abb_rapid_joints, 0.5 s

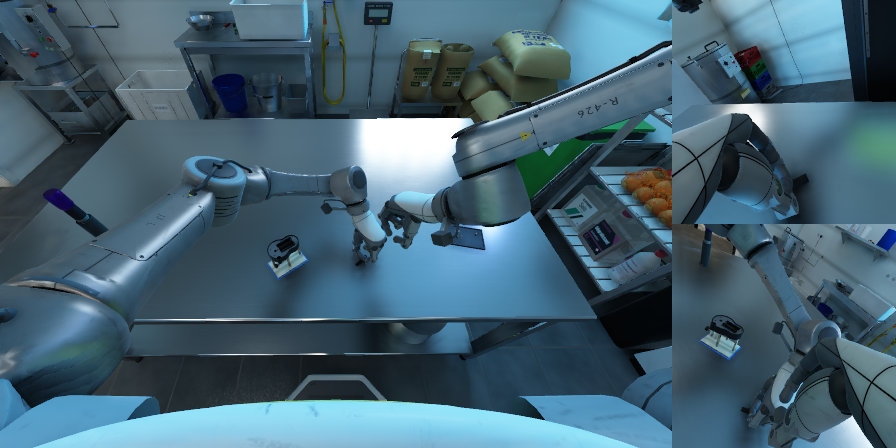R joints 109 66 -119 135 -137 31 -95, 449 -129 201, -4 10 -99, 79 61 3, 0, tips 18 39 122, 19 62 124, 6 47 80, -11 43 72. L joints 72 15 -97 53 -48 69 85, 503 -80 15, -15 11 -98, 69 72 -3, 0, tips 19 -46 121, 20 -55 121, 7 -48 68, -11 -46 61. Torso joints 729. Base. Head 0 52. Camera 131 -2 661, 61 0 -79, 0 -100 0
T_ROB_R: MoveAbsJ [108.8,65.5,-118.7,134.6,-137.4,30.7,-95.4], vmax, fine, tool0;
T_ROB_R: g_MoveTo 0.0;
T_ROB_R: Set_thumb [17.8,39.3,122.3];
T_ROB_R: Set_index [19.0,61.9,123.8];
T_ROB_R: Set_middle [6.5,47.4,80.2];
T_ROB_R: Set_ring [-10.6,43.3,71.8];
T_ROB_L: MoveAbsJ [71.7,14.6,-97.2,53.3,-47.9,69.0,84.6], vmax, fine, tool0;
T_ROB_L: g_MoveTo 0.0;
T_ROB_L: Set_thumb [19.0,-45.7,120.9];
T_ROB_L: Set_index [20.2,-55.2,121.3];
T_ROB_L: Set_middle [6.7,-48.1,68.2];
T_ROB_L: Set_ring [-10.7,-46.3,60.7];
Set_torso [729.4];
Set_base [0.0,0.0,0.0];
Set_head [0.0,52.0];

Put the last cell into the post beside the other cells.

T_ROB_R: MoveAbsJ [108.8,65.6,-118.7,134.5,-137.4,30.6,-95.5], vmax, fine, tool0;
T_ROB_R: Set_thumb [17.6,39.9,122.2];
T_ROB_R: Set_index [18.8,61.9,123.6];
T_ROB_R: Set_middle [6.5,47.5,80.3];
T_ROB_R: Set_ring [-10.6,43.3,71.9];
T_ROB_L: MoveAbsJ [71.5,16.9,-97.3,57.8,-48.9,67.2,86.2], vmax, fine, tool0;
T_ROB_L: g_MoveTo 4.8;
T_ROB_L: Set_thumb [17.1,-33.7,122.1];
T_ROB_L: Set_index [18.4,-67.7,123.3];
T_ROB_L: Set_middle [6.7,-46.7,79.5];
T_ROB_L: Set_ring [-10.7,-43.7,71.3];
Set_base [-0.1,-0.2,0.0];
